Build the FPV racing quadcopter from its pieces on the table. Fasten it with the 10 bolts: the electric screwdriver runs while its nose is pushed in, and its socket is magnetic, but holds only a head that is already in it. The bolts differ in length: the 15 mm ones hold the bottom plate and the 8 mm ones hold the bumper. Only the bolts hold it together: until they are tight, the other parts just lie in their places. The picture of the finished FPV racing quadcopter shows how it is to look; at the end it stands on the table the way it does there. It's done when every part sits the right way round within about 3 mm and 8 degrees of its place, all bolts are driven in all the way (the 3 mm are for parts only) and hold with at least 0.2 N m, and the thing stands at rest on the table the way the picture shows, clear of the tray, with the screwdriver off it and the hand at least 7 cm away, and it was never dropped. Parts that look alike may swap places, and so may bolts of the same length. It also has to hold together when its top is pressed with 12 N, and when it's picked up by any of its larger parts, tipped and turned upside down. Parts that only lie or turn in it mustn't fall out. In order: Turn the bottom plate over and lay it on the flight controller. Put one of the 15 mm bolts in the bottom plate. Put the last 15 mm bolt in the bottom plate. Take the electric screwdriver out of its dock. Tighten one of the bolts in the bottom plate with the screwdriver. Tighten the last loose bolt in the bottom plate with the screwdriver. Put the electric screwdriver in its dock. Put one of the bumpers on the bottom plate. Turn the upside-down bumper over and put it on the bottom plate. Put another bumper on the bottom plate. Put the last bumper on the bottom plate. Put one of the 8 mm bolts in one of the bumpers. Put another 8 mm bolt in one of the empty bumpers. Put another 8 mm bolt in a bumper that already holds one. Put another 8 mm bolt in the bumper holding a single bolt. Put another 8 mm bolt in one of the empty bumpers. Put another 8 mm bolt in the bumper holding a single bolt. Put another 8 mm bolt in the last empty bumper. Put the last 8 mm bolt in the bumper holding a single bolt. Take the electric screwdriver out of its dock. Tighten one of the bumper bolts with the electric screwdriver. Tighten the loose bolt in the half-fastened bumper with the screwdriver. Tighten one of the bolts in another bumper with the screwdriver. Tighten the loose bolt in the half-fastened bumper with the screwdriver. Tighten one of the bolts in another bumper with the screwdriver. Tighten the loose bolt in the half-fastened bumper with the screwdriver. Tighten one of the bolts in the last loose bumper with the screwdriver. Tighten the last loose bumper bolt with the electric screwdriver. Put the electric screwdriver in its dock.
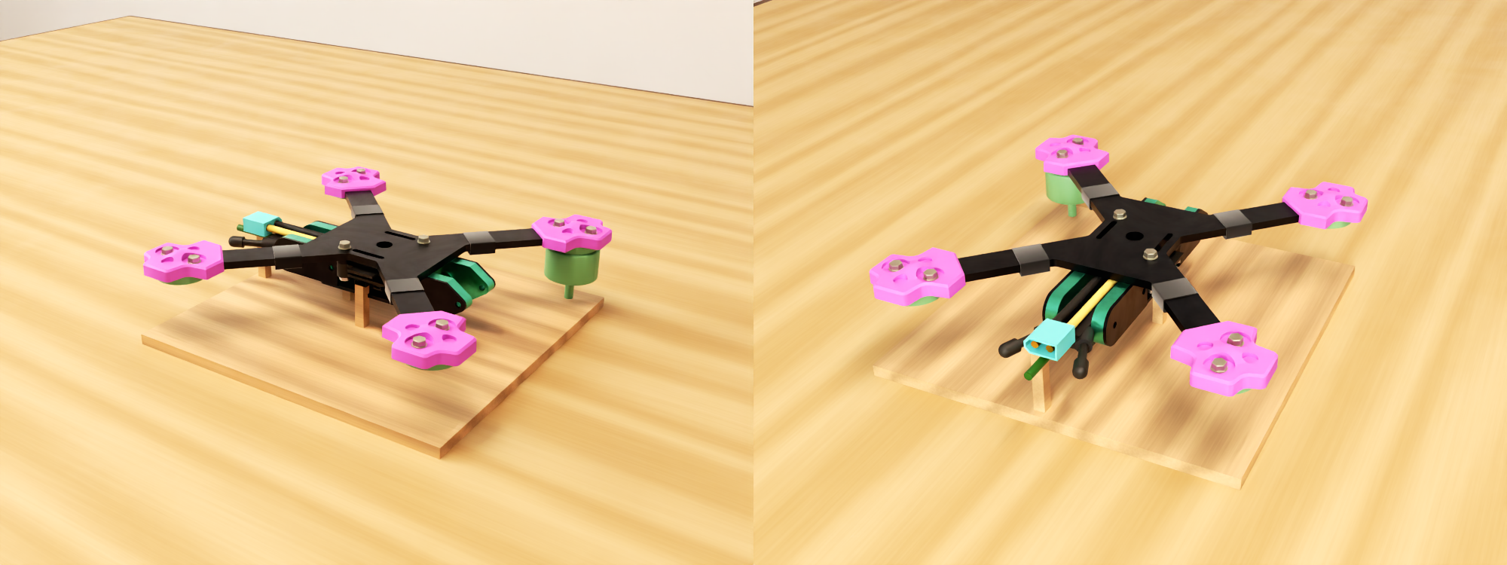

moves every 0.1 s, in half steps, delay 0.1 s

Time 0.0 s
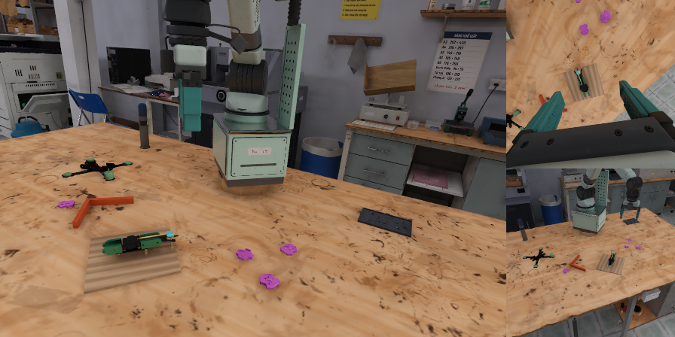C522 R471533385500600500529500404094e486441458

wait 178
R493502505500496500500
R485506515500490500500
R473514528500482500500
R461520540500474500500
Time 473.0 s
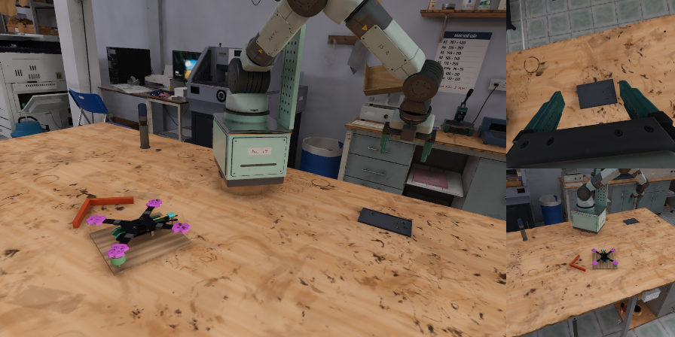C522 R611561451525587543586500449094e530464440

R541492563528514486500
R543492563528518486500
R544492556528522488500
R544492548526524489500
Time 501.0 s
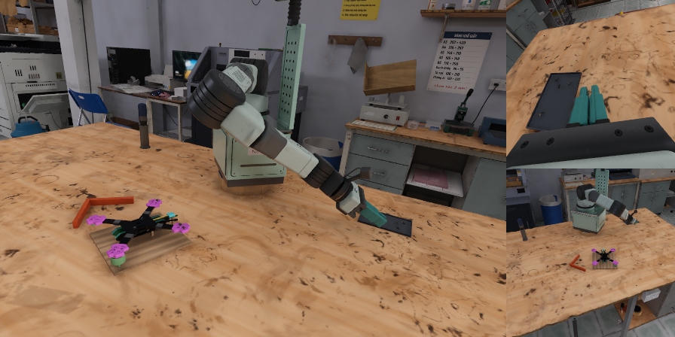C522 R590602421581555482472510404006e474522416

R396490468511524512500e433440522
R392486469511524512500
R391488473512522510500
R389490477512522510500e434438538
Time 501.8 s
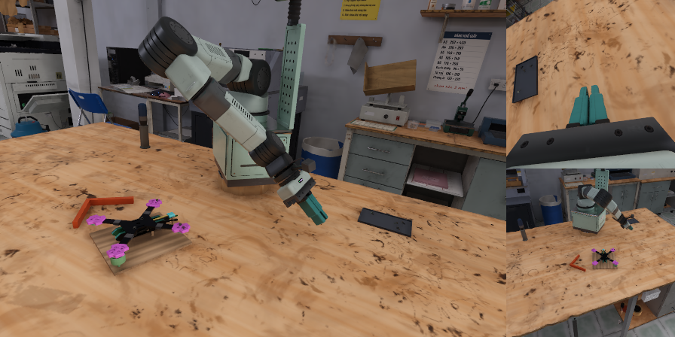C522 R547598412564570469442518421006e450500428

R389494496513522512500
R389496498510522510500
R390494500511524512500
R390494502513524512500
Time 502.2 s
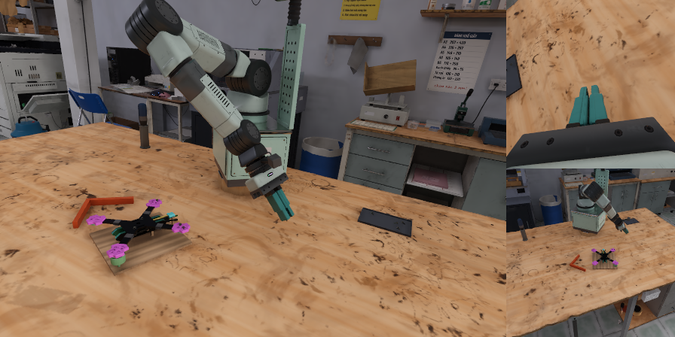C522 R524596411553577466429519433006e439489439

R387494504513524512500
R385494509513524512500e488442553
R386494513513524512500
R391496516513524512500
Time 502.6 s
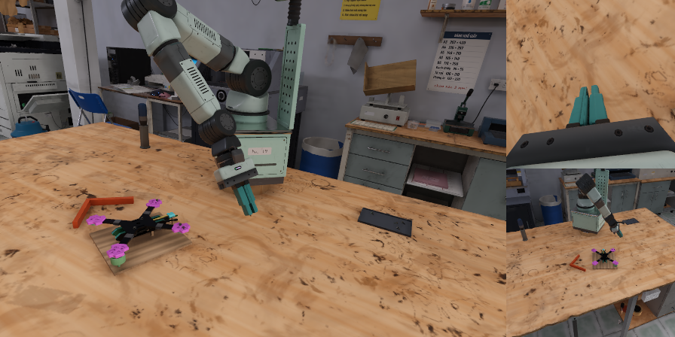C522 R498595412539585465415518450006e434475454

R392498522513524512500
R391498526513524512500
R388496531515526513500
R390498532515526513500
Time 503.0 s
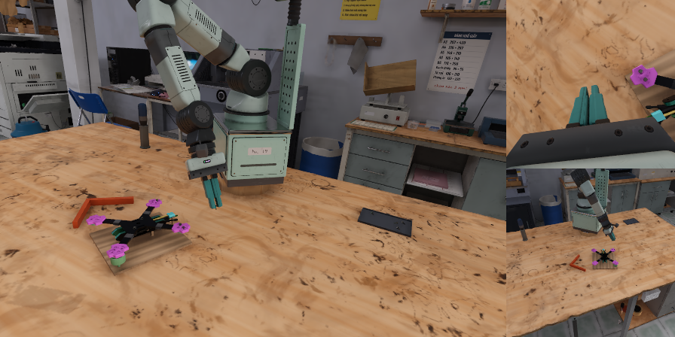C522 R478594416528590466408515464006e434468461

R393502534513526514500
R391506536513526514500
R393506538515526513500
R400508541515526513500
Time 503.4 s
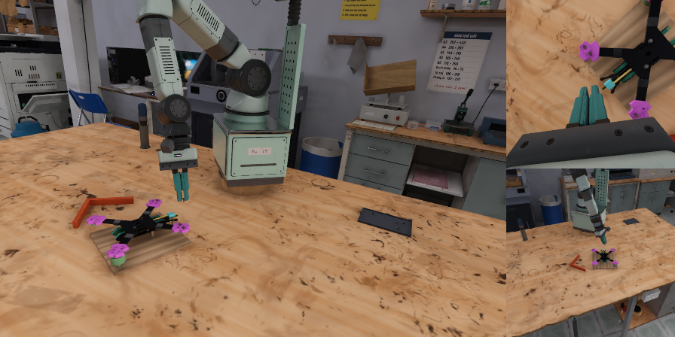C522 R453595424512595472401508486006e437461466

R414508538513524512500
R431508532510520510500
R450504524507514507500
R473502516505508505500
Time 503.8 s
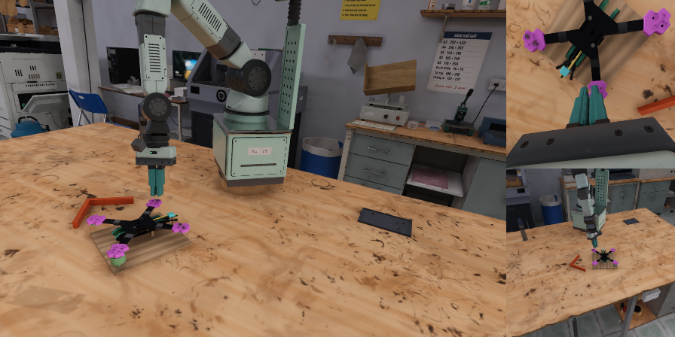C522 R437596431502598479400502501006e438460466

R489502506
hold
R500500500
hold
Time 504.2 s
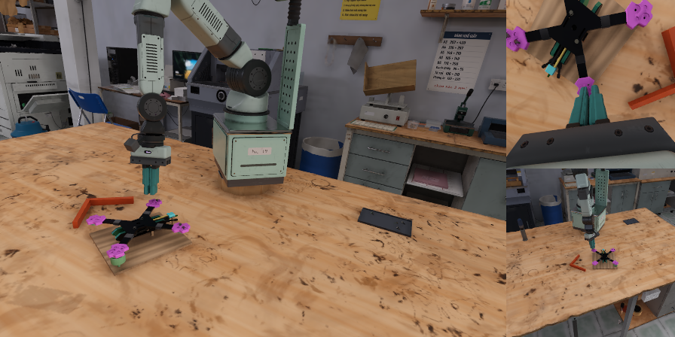C522 R433596433499598481400499505006e439459465

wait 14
R500502498
R502502498
R501504496
R501504494
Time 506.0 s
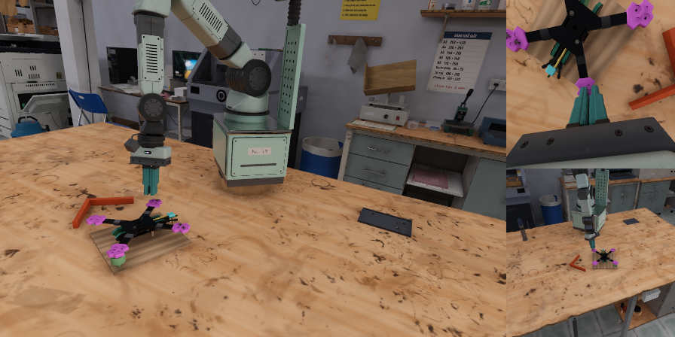C522 R434596432499598481400499504006e439460465

R500506490
R502506489
R500506492
R500506492
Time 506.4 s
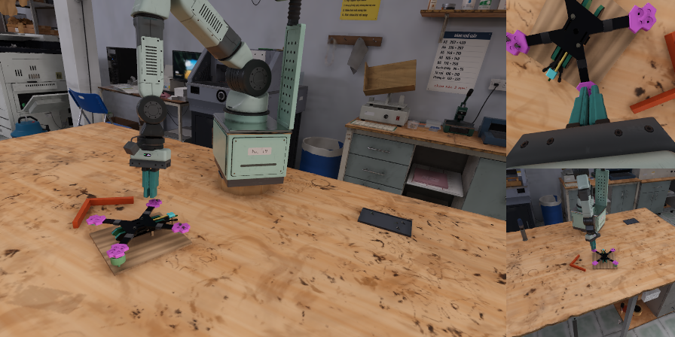C522 R434598430499598481400499504006e439461463

R500508492
R500508492
R500506492
R502506491
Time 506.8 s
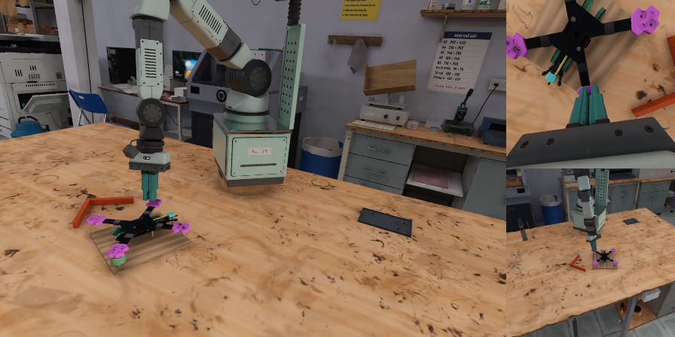C522 R434599429499598481400500504006e439462461

R501506494
R500506498
R500504500
R500504500
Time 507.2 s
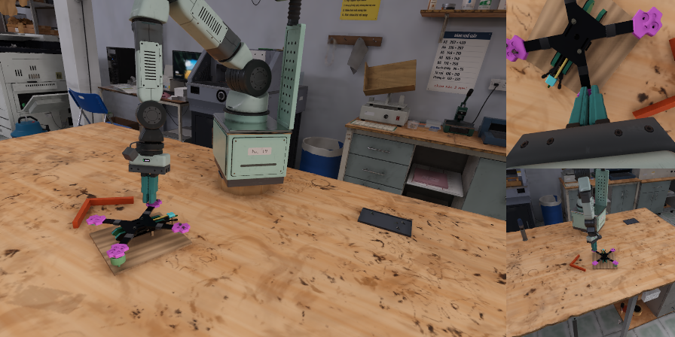C522 R434600428499598481400500504006e439463460

hold
R500500500
hold
hold
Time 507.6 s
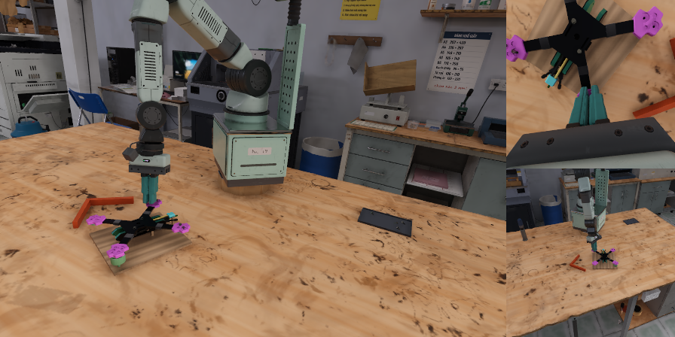C522 R434600428499598481400499504006e439464460

hold
hold
hold
hold
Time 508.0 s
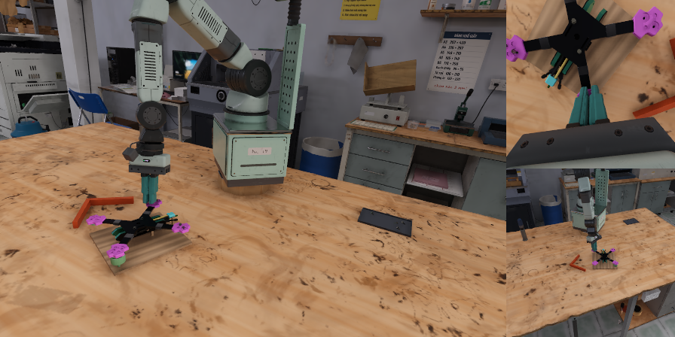C522 R434600428499598481400499504006e439464460

hold
hold
hold
hold
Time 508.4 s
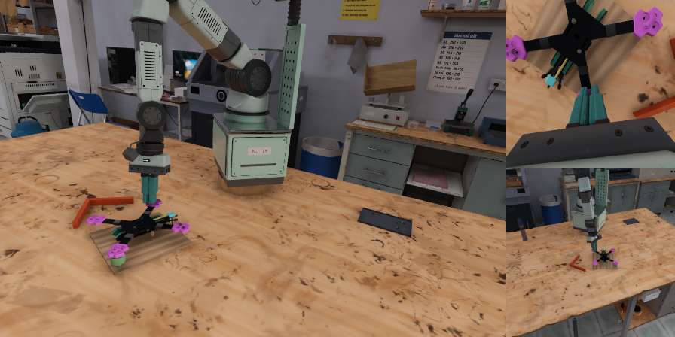C522 R434600428499598481400499504006e439464460

R498502500
hold
R500502502
hold
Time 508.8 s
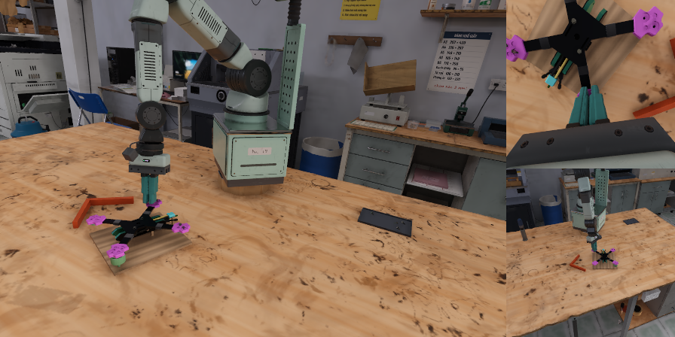C522 R434600428499598481400500504006e438464460

hold
R500502502
hold
R498502502
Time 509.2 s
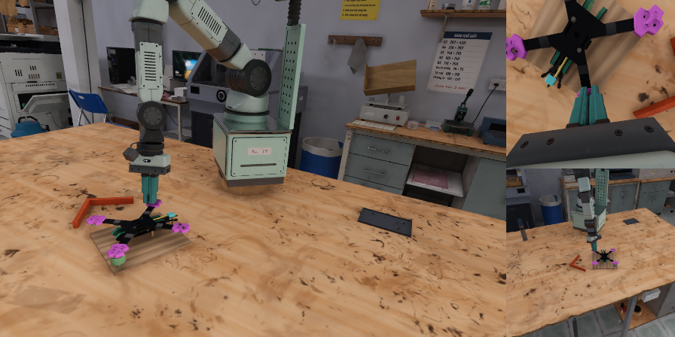C522 R434601428499598481400499504006e438464460

hold
hold
hold
R500500502502500500500
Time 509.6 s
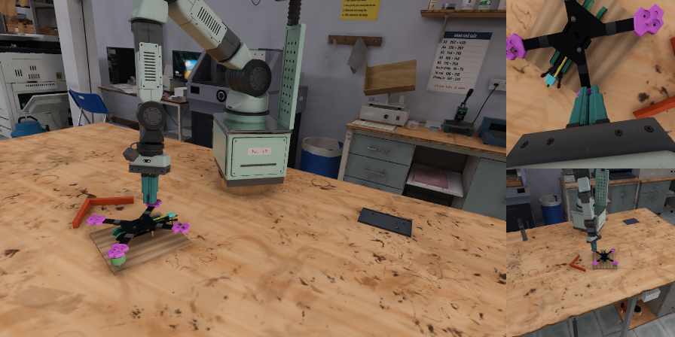C522 R434601428499598481400500504006e438464461

R500502502506500499500
R500502502512500500500
R502504502518500500500
R502504500524500499500
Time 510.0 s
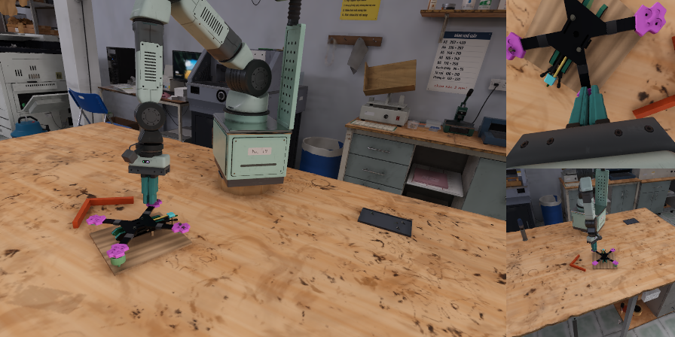C522 R434601428499599488400500504006e444463454

R502504498526500499500
R502504498524500499500
R500504498520500500500
R500502498512500500500
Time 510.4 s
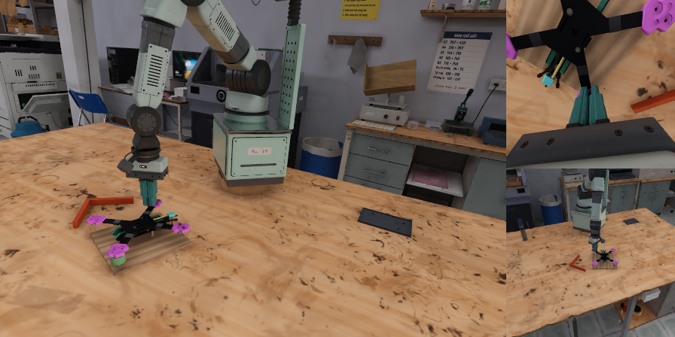C522 R434602428500600505400500504006e458466441

R500500498506500501500
hold
R500500500
hold
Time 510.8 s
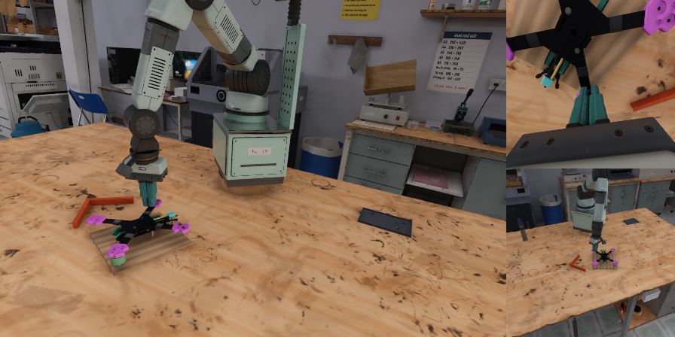C522 R434602428500600507400499504006e460467439

hold
R500500500500500500514
R500500500500500500505
hold
hold
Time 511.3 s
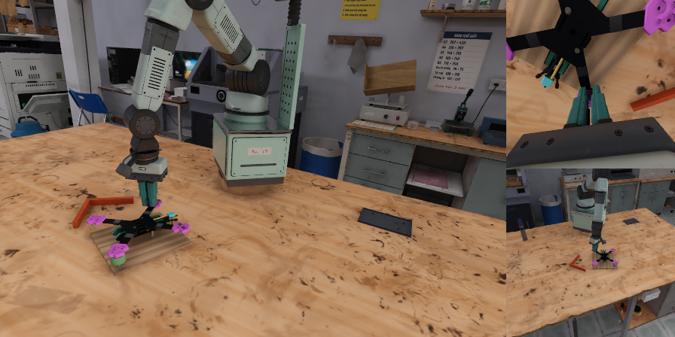C522 R434602428500600507400499504016e460467439

hold
hold
hold
hold
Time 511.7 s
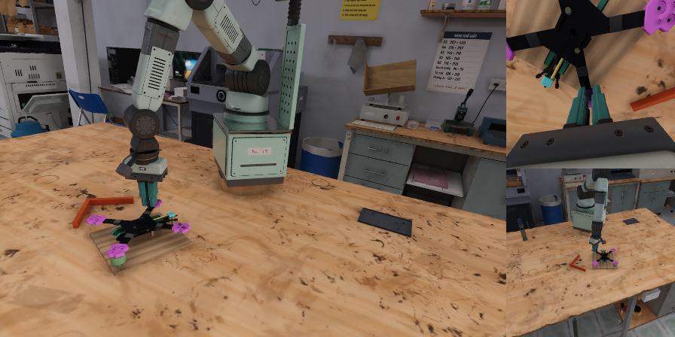C522 R434602428500600507400499504011e460467439

hold
hold
hold
hold
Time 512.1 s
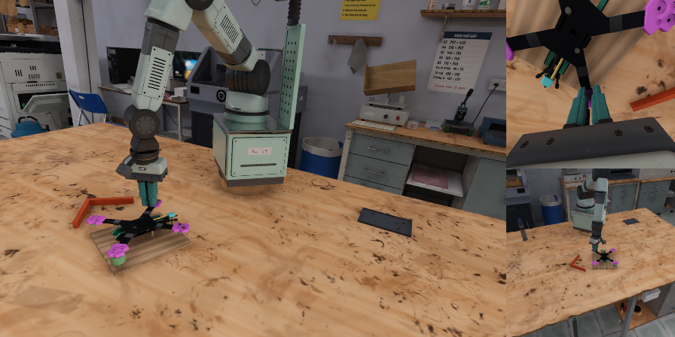C522 R434602428500600507400499504011e460467439

hold
hold
hold
hold
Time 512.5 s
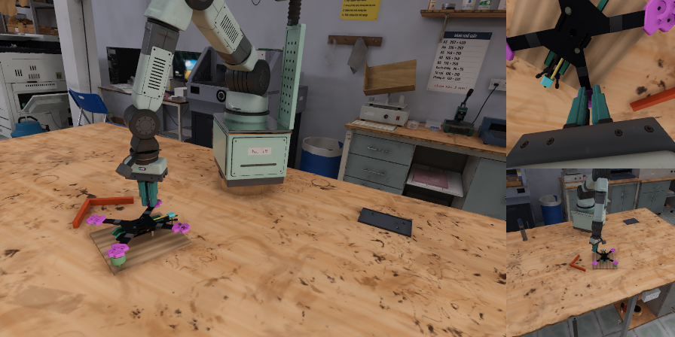C522 R434602428500600507400499504011e460467439

hold
hold
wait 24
R500498498
R500496498
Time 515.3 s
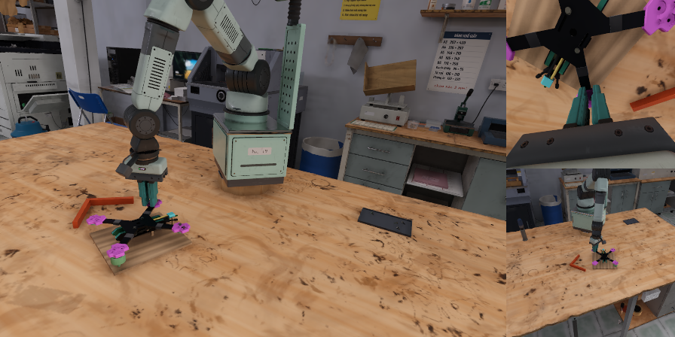C522 R434602428500600507400499504011e460467439

R502492500
R508486500500496500500
R520482498500490500500
R533482493498482498500
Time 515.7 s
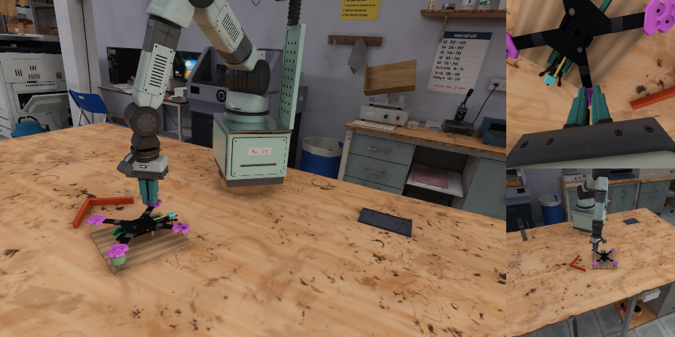C522 R436599428499600507400499501011e462464440

R549488492498476498500
R561492490498468498500
R569494490496462501500
R570494494496462499500
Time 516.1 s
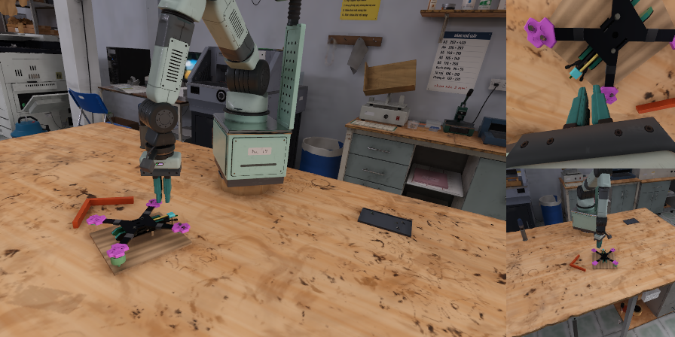C522 R448597426499600505402500480011e468461441

R573496496496462499500
R571500498498462498500
R567500501498462498500
R568498505498462498500
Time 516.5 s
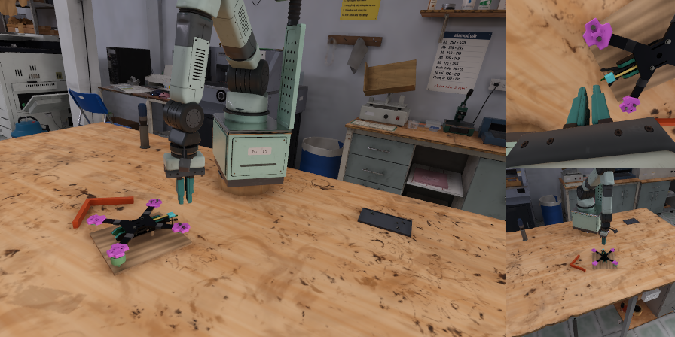C522 R462597425498600502411500454011e474458440

R567498507495460497500
R564498505497462496500
R562496506497462496500
R560498506497462496500
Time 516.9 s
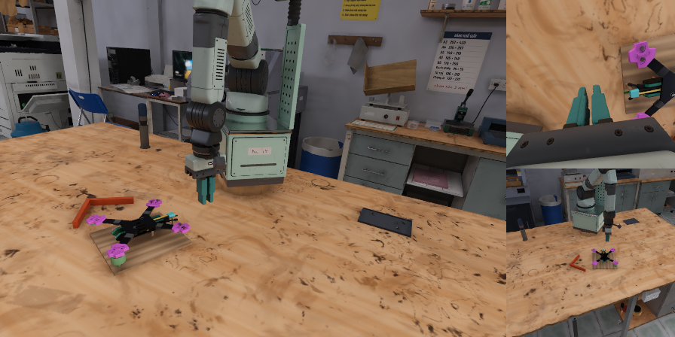C522 R474596426500600500425500434011e478457440

R548500507498470498500
R523500504500484498500
hold
R500500500
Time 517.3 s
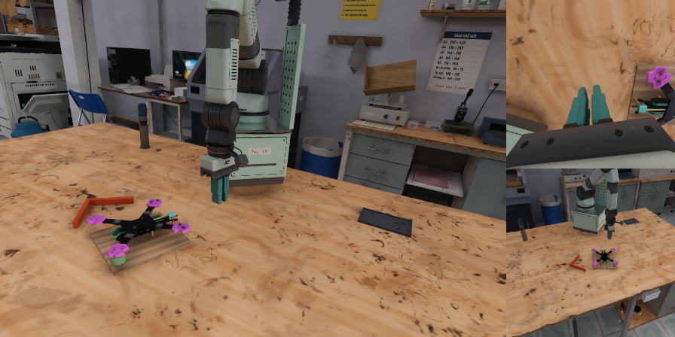C522 R482596427501600499438500422011e482456440

hold
hold
R502500500500498500519
R521500502498486500500
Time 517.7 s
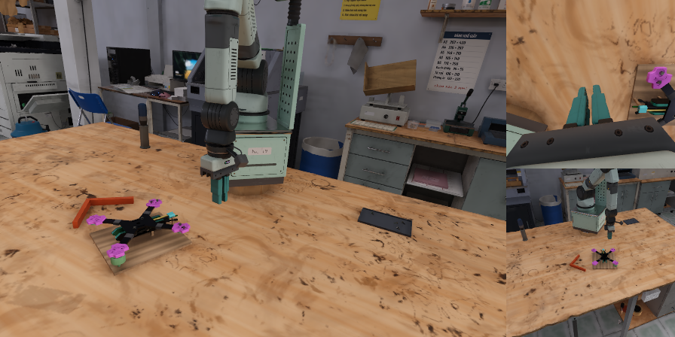C522 R482596427501600499438500422013e482456440

R542500506498472498500
R555502507497464496500
R555502507499462496500
R555502509499462496500e538502494
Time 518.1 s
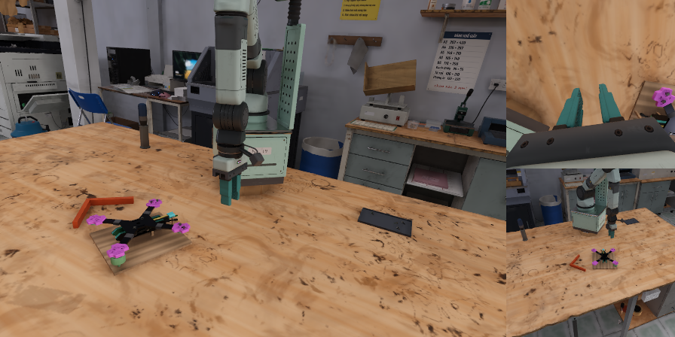C522 R492596429503600498457500410030e487456439

R555502507499462496500
R561502510499458496500
R559500511499458496500
R553500510499462496500
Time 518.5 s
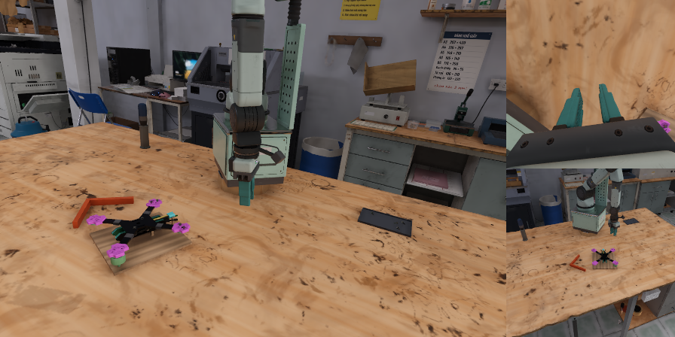C522 R503597430506600499484500401030e495456439

R553502510499462496500
R553504510499462496500
R555504507501462496500
R554504505501460496500
